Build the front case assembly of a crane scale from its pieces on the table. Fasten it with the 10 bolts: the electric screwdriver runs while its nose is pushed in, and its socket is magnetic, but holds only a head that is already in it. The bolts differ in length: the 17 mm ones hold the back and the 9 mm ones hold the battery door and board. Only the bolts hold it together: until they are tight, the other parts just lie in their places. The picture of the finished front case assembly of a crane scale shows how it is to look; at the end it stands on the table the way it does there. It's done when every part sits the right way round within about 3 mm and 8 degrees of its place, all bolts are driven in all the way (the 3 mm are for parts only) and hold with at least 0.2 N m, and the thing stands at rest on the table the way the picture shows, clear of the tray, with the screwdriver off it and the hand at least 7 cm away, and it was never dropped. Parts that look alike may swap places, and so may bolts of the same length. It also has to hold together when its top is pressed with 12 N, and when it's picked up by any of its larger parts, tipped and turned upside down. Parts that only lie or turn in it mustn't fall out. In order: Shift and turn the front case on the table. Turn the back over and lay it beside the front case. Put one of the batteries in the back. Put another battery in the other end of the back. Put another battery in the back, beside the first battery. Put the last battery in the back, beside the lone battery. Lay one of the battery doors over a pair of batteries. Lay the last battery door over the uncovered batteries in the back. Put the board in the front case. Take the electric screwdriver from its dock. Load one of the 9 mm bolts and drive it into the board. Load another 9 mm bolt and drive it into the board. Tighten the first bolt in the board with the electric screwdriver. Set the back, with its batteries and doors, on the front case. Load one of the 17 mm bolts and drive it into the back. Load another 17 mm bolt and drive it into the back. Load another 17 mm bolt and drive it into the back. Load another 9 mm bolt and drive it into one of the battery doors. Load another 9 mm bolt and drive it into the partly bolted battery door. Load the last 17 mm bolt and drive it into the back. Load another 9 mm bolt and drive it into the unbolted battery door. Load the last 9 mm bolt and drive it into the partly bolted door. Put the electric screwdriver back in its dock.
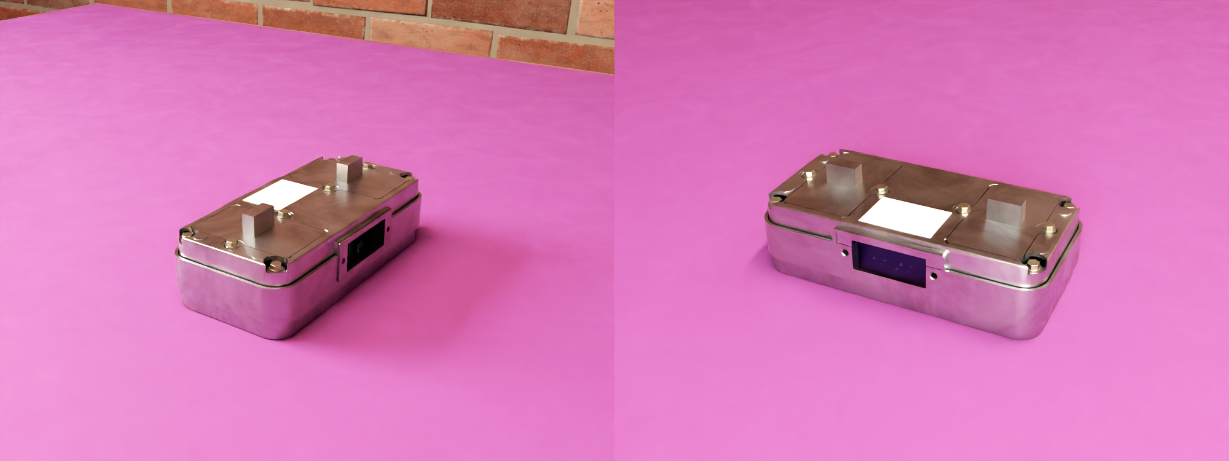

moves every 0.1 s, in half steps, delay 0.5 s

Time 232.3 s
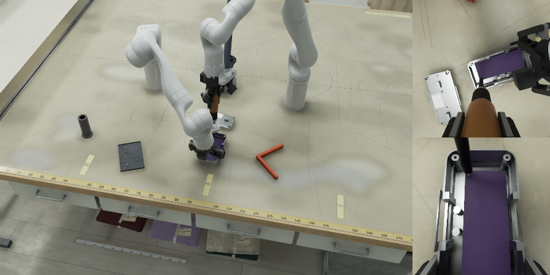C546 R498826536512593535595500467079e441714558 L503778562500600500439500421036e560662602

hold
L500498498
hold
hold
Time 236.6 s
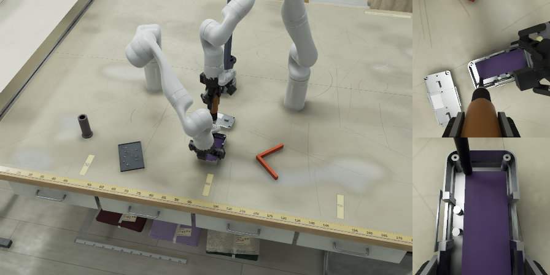C546 R498826536512593535595500467079e441714558 L503779562500600499439500421036e559662602

hold
hold
hold
hold
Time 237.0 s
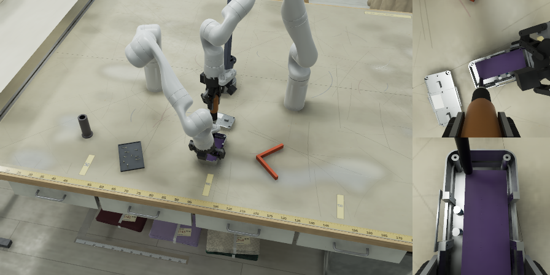C546 R498826536512593535595500467079e441714558 L503780562500600500439500421036e559662602

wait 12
L502506500
L502508500
L502508500
L502508500
hold
hold
hold
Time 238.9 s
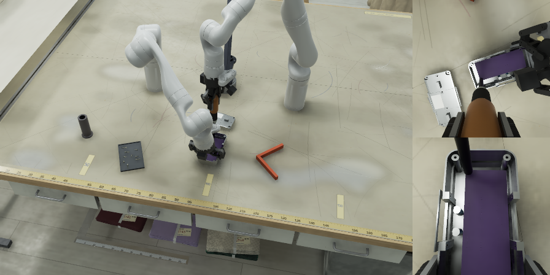C546 R498826536512593535595500467079e441714558 L503780562500600500439500421036e559662602

hold
hold
hold
hold
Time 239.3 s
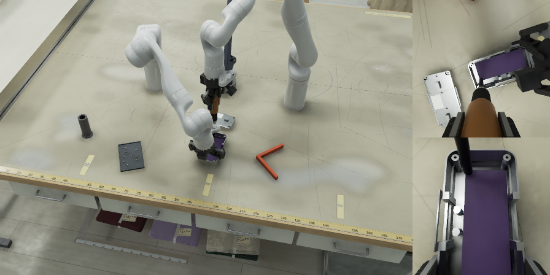C546 R498826536512593535595500467079e441714558 L503780562500600500439500421036e559662602

hold
L500502498
hold
L500500498
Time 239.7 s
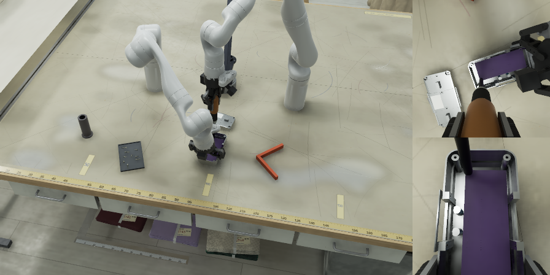C546 R498826536512593535595500467079e441714558 L503780562500600500439500421036e559662601

hold
hold
hold
hold
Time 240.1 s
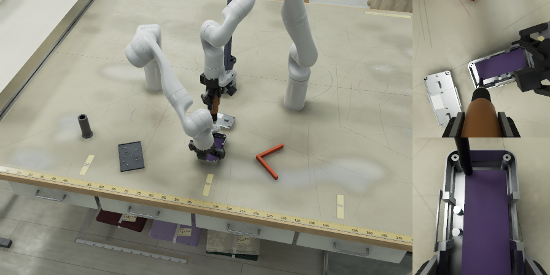C546 R498826536512593535595500467079e441714558 L503780562500600500439500421036e559662601

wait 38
L500496500
L500490500
L500476500
L498462500
L498454500
